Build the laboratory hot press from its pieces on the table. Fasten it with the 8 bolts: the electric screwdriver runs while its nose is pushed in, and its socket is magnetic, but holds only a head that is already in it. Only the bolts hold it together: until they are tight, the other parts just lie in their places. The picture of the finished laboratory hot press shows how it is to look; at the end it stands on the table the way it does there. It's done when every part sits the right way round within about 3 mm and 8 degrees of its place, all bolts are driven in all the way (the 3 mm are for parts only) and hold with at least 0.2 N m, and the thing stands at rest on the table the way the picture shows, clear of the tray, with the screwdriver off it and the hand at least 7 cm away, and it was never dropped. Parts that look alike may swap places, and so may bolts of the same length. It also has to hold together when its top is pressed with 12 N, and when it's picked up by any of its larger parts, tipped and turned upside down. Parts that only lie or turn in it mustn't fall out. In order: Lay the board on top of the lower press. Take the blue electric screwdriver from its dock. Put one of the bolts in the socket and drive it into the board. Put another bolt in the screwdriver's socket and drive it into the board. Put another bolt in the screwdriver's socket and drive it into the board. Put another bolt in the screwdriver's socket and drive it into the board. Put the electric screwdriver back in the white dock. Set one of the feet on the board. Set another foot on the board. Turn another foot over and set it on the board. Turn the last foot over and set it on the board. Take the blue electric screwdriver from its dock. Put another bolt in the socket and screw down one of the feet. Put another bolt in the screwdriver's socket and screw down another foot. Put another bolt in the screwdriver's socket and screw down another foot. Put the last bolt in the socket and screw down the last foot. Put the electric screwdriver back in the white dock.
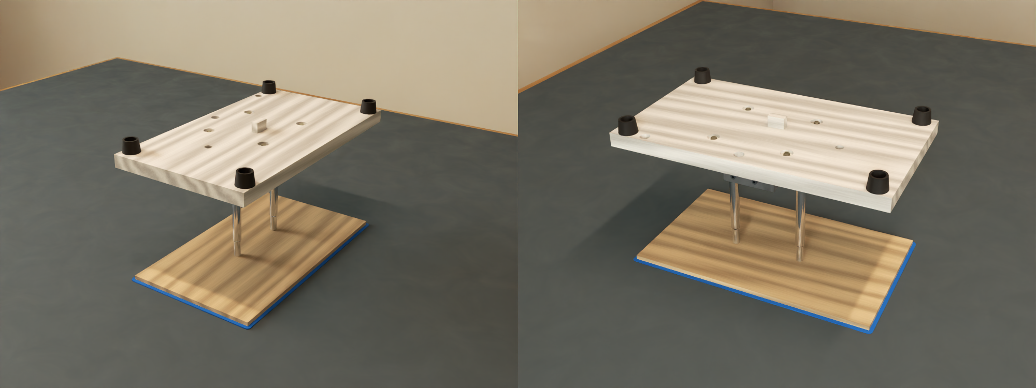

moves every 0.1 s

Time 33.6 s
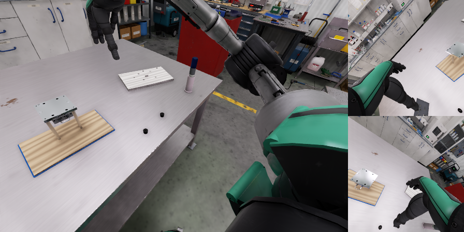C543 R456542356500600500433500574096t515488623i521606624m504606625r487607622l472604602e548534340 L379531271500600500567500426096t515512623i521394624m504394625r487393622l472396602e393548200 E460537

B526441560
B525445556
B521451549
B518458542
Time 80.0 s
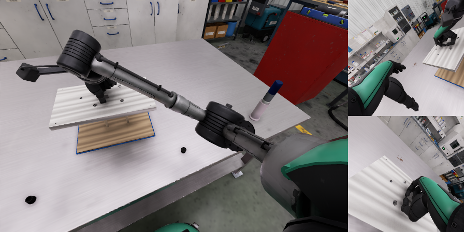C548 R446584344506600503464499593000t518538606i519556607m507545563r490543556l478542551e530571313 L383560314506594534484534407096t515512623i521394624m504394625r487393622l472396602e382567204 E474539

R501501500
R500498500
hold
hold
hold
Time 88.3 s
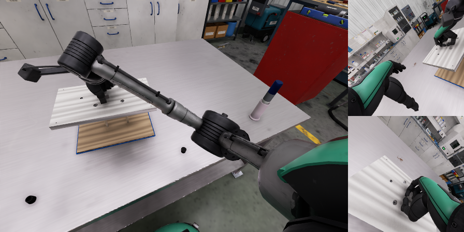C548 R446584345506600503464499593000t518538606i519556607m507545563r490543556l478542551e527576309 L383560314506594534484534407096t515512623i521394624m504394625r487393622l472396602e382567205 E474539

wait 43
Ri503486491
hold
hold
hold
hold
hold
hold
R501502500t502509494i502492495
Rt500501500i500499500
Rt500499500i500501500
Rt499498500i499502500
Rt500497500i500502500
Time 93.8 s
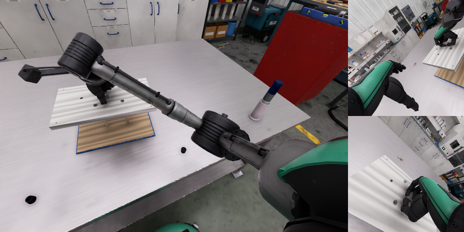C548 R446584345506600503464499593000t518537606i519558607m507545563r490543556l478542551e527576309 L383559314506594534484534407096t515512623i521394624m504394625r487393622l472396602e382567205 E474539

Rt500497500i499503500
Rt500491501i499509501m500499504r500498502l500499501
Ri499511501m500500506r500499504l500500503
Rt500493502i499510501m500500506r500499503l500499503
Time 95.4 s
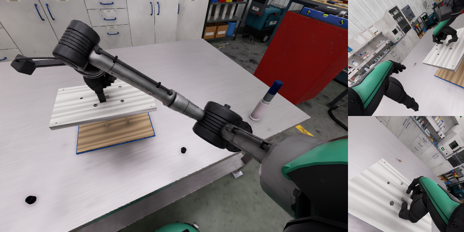C548 R446578345506600503464499593014t517526606i517567608m506543573r490540565l479539559e528570313 L383560314506594534484534407096t515512623i521394624m504394625r487393622l472396602e382567204 E474539

R500480500m500500501e501479512
R500485501i500499500e501483509
hold
hold
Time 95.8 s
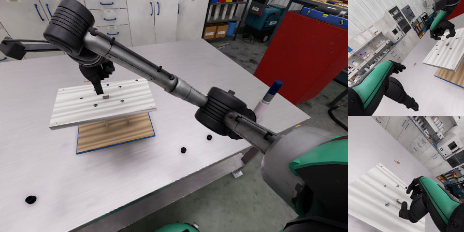C548 R446572345506600503464499593014t517527607i518567608m506543574r490540566l479539559e528563317 L383560314506594534484534407096t515512623i521394624m504394625r487393622l472396602e382567204 E474539

R500499499
R500499499
hold
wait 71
L504499491
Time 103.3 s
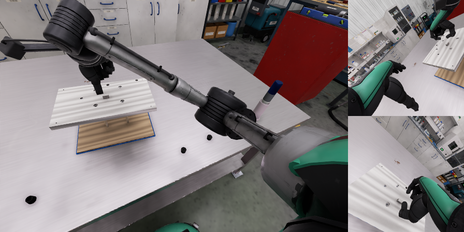C548 R446572345506600503464499593013t518527607i517567608m506543574r490540566l479539559e528563317 L383560314506594534484534407096t515512623i521394624m504394625r487393622l472396602e382567204 E474539

L509499479
L513499468
L516500462
L516500462
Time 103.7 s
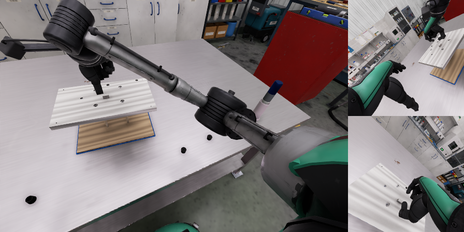C548 R446572345506600503464499593013t518527607i517567608m506543574r490540566l479539559e528563317 L388559302505594534484535408096t515512623i521394624m504394625r487393622l472396602e384567192 E474539

L515499465
L512499471
L509500477499499499500
L505500486
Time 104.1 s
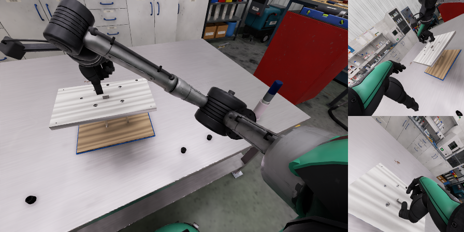C548 R446572345506600503464499593013t517527607i517567608m506543574r490540566l479539559e528563317 L393559289505594535485535407096t515512623i521394624m504394625r487393622l472396602e390573184 E474539

hold
hold
hold
hold
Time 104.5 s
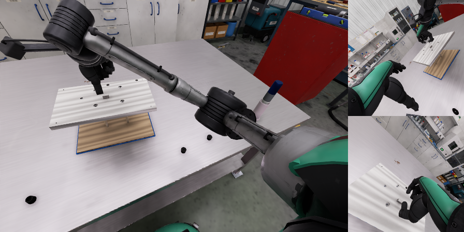C548 R446572345506600503464499593013t518527607i517567608m506543574r490540566l479539559e528563317 L394559288506594534486534407096t515512623i521394624m504394625r487393622l472396602e391573183 E474539

hold
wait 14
Rt500498503i499504505m500500503
Rt500489512i499515514m499501518r499498511l500499504
Rt501478517i501528516m498519540r498509538l501498523
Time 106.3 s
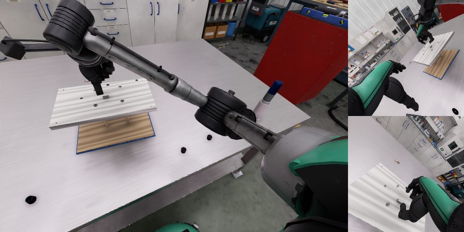C548 R446572345506600503464499593026t518519616i516578620m506543588r490538575l479538563e528563317 L394559288506594534486534407096t515512623i521394624m504394625r487393622l472396602e390573183 E474539

Rt501470513i503530509m498550544r497538552l497521545
Rt500473504i505518502m499558529r498564539l492557539
Rt497485499m500542509r499555515l492562516
Rt497494498i502504499r500525501l496537498
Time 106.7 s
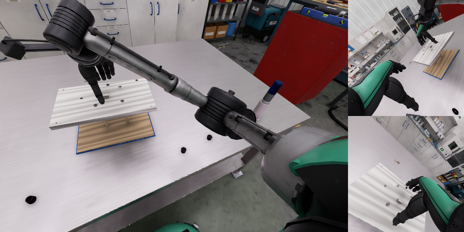C548 R446572345506600503464499593096t517489624i521603625m504603626r487601623l472595606e528563317 L394559288506594534486534407096t515512623i521394624m504394625r487393622l472396602e390573183 E474539

Rt498498499r500510498l500514495
Rl501504498
Rl501504498
hold
Rl500502499
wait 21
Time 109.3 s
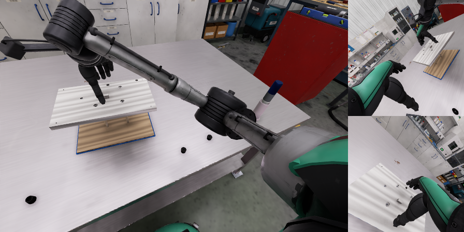C548 R446572345506600503464499593096t515488623i521606624m504606626r487607622l472604602e528563317 L394559288506594534486534407096t515512623i521394624m504394625r487393622l472396602e390573183 E474539

R505498500
R518494502500498500500
R531490503500495501500
R541488504500492501500
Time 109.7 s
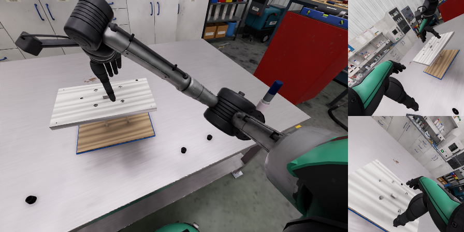C548 R455569346505600504459499591096t515488623i521606624m504606626r487607622l472604602e535564318 L394559288506594534486534407096t515512623i521394624m504394625r487393622l472396602e391573183 E474539

R546487505501489501500
R548487505502487501500
R548489505502486501500e553500498
R549492505502486500500
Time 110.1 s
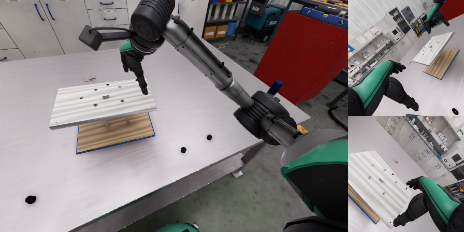C548 R473565347502600507445495583096t515488623i521606624m504606626r487607622l472604602e555566318 L394559288506594534486534407096t515512623i521394624m504394625r487393622l472396602e390573183 E474539

R550495505503485499500
R550497504504485499500
R549499504505486498500
R549500505505487497500
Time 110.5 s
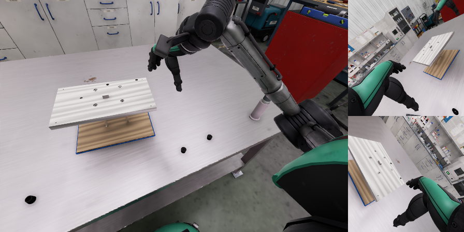C548 R496563350502599515427491567096t515488623i521606624m504606626r487607622l472604602e579565311 L394559288506594534486534407096t515512623i521394624m504394625r487393622l472396602e390573183 E474539

R549500505506489497500
R549500505508490496500
R547500504509491494500e543484463
R545500504509493493500e527501465
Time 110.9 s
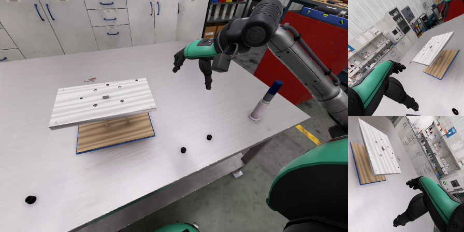C548 R514563352504596526418489556096t515488623i521606624m504606626r487607622l472604602e601558296 L394559288506594534486534407096t515512623i521394624m504394625r487393622l472396602e390573183 E474539

R545501504509495493500
R547502506510497491500 L500501500
R549501507512499489500
R550501507513501488500
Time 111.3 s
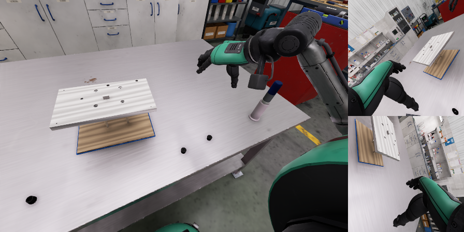C548 R537564356515588544413491549096t515488623i521606624m504606626r487607622l472604602e605567282 L394560288506594534486534407096t515512623i521394624m504394625r487393622l472396602e391574183 E474539

R549501508513502488500
R546503509512503487500
R543507510512504486500
R539513510512505486500
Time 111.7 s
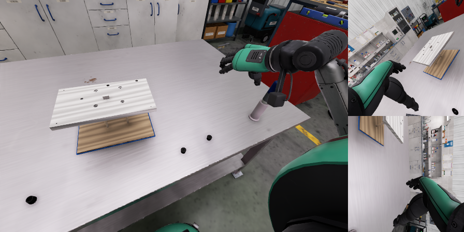C548 R556565360533574559414498551096t515488623i521606624m504606626r487607622l472604602e604576270 L394560288506594534486534407096t515512623i521394624m504394625r487393622l472396602e391574183 E474539

R536518509512505487500
R533523508512504487500
R531526505513503486500
R528529501513503486500
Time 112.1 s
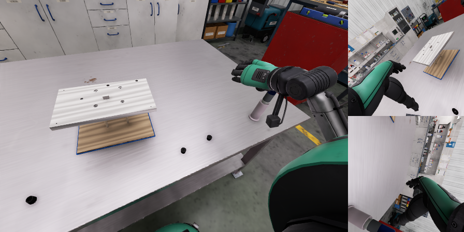C548 R571574364548554569417504555096t515488623i521606624m504606626r487607622l472604602e602582255 L394560288506594534486534407096t515512623i521394624m504394625r487393622l472396602e391574183 E474539

R526529498512502486500
R526529495512501486500
R526527494513500486500
R526524496513499487500
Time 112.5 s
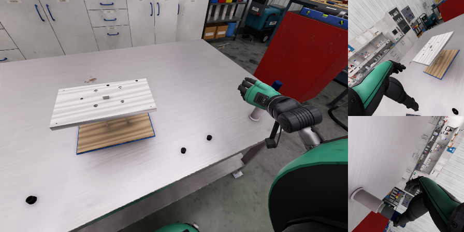C548 R582585362558530576419511558096t515488623i521606624m504606626r487607622l472604602e596585236 L394560288506594534486534407096t515512623i521394624m504394625r487393622l472396602e391574183 E474539

R524519499513498488500
R520513503511497490500
R516508505508497493500
R513503508504498496500
